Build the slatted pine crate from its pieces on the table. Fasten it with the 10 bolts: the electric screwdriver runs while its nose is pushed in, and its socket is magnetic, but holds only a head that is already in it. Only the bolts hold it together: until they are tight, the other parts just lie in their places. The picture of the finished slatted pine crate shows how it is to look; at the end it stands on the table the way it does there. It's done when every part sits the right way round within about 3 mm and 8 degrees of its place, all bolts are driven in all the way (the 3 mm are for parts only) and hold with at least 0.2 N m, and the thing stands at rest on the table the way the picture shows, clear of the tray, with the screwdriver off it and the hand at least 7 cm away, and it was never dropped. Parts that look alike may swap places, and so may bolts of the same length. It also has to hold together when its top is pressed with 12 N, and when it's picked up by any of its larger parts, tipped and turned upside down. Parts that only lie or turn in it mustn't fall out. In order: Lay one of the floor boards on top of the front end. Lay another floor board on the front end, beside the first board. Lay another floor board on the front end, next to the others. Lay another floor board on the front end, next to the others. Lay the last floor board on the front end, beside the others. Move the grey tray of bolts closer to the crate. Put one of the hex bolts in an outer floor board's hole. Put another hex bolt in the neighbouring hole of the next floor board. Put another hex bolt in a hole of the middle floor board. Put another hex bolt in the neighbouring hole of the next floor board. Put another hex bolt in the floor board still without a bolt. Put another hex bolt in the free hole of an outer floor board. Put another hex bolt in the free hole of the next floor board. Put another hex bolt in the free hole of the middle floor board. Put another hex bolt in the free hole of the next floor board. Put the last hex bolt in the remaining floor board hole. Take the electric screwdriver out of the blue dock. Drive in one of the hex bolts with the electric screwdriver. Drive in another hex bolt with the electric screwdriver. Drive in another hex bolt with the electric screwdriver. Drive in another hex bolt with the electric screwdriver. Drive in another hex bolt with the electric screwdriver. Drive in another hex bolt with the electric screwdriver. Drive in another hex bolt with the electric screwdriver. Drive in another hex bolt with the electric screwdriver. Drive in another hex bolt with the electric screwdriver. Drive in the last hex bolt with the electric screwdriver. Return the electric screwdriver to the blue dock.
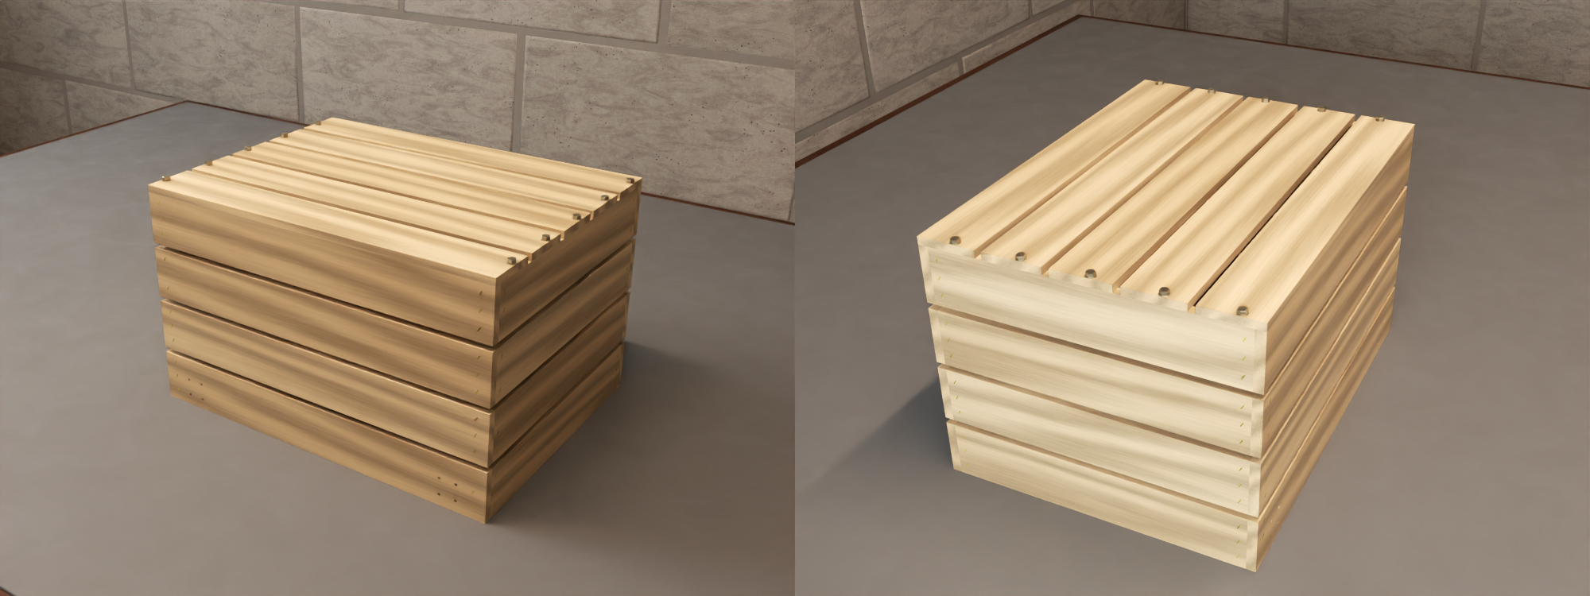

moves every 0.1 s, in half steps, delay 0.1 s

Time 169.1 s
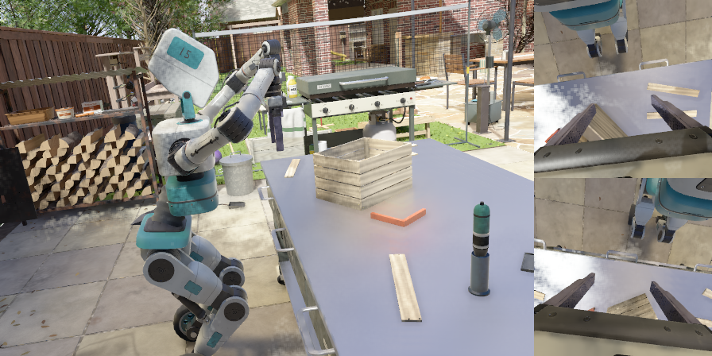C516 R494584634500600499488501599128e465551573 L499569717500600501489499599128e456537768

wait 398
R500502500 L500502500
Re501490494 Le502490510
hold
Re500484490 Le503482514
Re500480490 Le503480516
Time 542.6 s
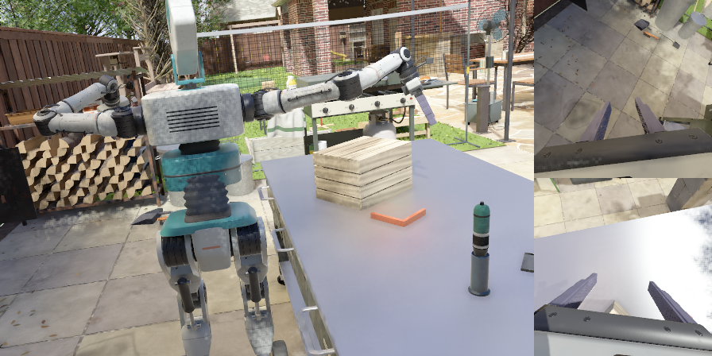C516 R642583668541590488472500404118e558539629 L320578746487587548571474565055e289545656

hold
R500500500 L500500500
hold
R500500500
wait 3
B499500500
B493500500
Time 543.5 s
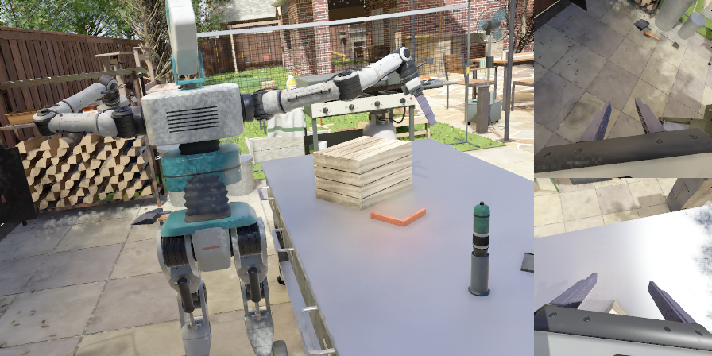C516 R642583667541590488472500404118e558539629 L320578746487587548571474565055e289545656

R500500498 B484500499
R501500494 L502498498 B474500498
R502500489 L504498499 B465500497
L504498501 B456500497
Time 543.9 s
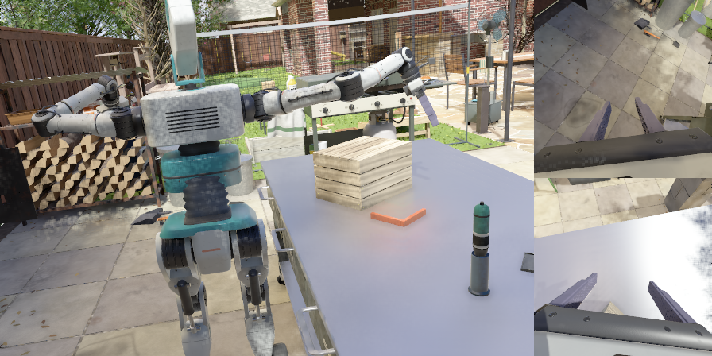C516 R642583660541590488472500404118e558538622 L321578740487587548572474565055e290545651

R501500496 B449500497
R501500496 L502498500500502500500 B443500496
R501500494500502500500 B439501495
B436501495
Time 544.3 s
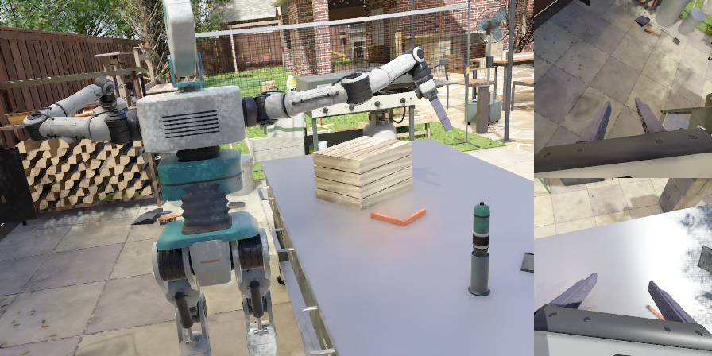C516 R646583631541590487470500404118e561538591 L326578717488587548573475564055e293544625

L500500500 B434500496
B433500496
R502500500 B434500495
B437500495
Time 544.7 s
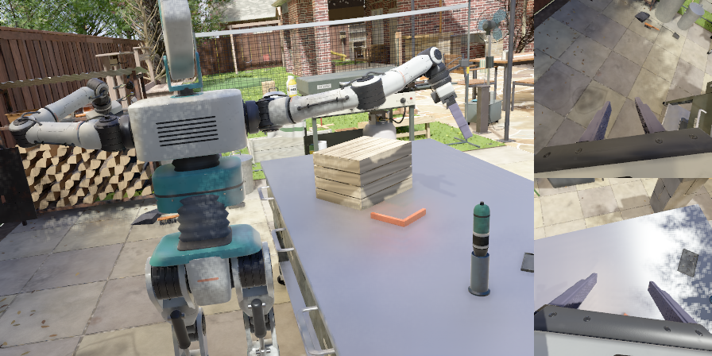C516 R648583598541590486468500405118e563538560 L330578689489587548574475562055e296544597

B441500496
R499500504 B447500497
B453500497
R499500504 L498502500 B461500497
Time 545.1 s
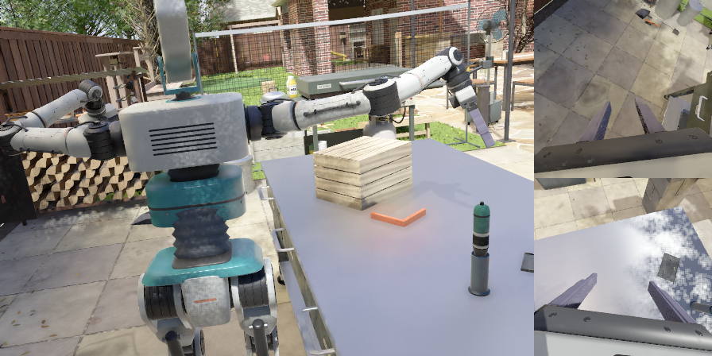C516 R650583570541590486467500406118e564538534 L333578664490587549575474561055e298544574

B469501497
R499500506 L498502500 B479501498
R498500509500498500500 L496502501500498500500 B488500499
B497499497
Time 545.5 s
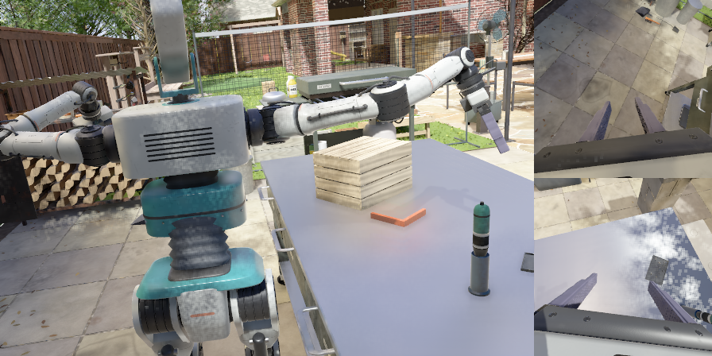C516 R651583557541590486467500406118e565538524 L334578653490587549575474561055e298545565

R503502487500502500500 L510500508500502500500 B501500484
R505500450500508500500 L528500523500508500500 B501500466
R505500411500512500500 L547500535500512500500 B499500451
R501502402500512500500 L557498534500512500500 B499500442
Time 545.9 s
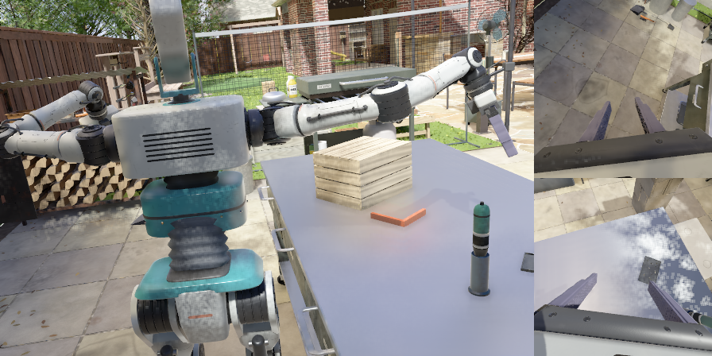C516 R652583534539590482457500410118e561538507 L346578662495587550581474553055e304544582

R497500423500510500500e483506471 L549498528500510500500 B499500440
R495498460 L526500517 B500500444
R500500500500500500500 L500502500500500500500 B500500455
R507500539500496500500 L473502488500494500500 B500500471
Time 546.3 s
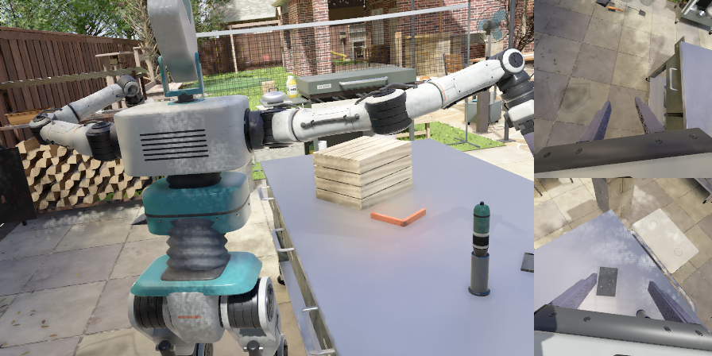C516 R647583486534590474439500421118e553538486 L377578678506587549590474534055e315543605

R517498578500490500500 L447500481502490500500
R521498596500488500500 L436500478502488500500
R516500582498490500500 L446500479500490500500
R509500547498494500500 L468500487500494500500
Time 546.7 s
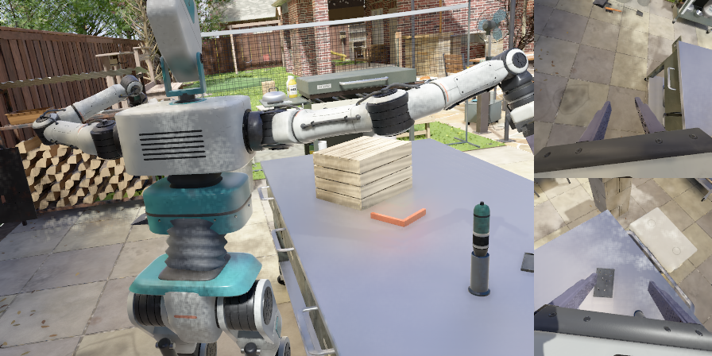C516 R648583490535590475440501420118e555538485 L375578677505586550590474536055e314544604

R504500518 L488500494
R501500504 L498500498
hold
hold
R500500500
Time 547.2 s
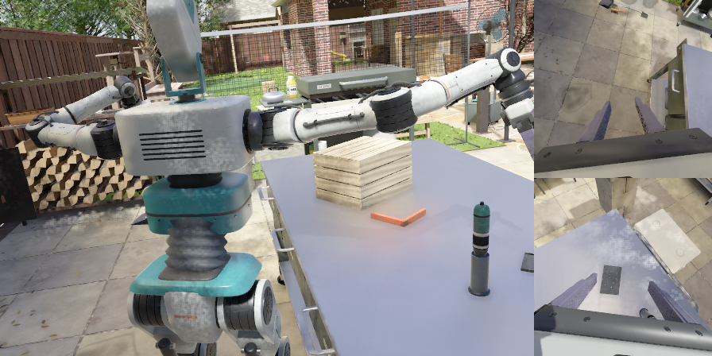C516 R649583496535590475442500418118e557538488 L370578675504586550589474538055e311545600

hold
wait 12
R504512501
R509532502
R515556505
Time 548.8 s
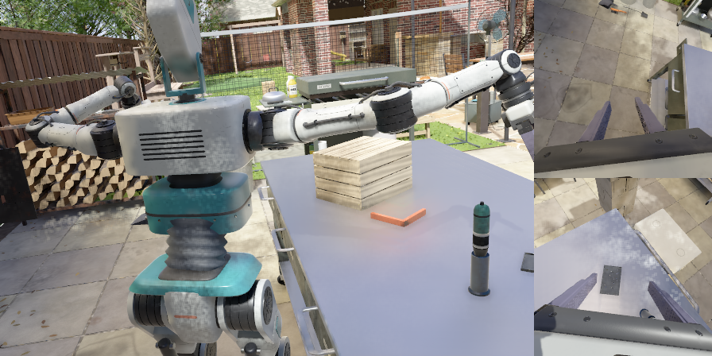C516 R650587496535590475442500418118e557538488 L370578675504586550589474538055e312545600

R520576506500498500500
R522588507
R525594509
R526594508e520530526
